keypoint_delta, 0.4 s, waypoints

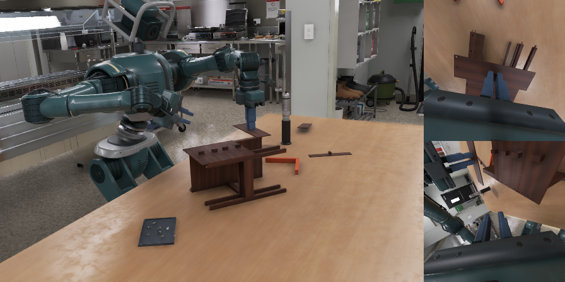R -96 333 1360, 57 46 68, -38 88 -28, 17. L 110 375 1374, 1 100 1, 40 0 -92, 7. Base. Camera 595, -2 29 96, 100 5 0

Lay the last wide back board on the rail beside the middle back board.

L500509494496501506502501493
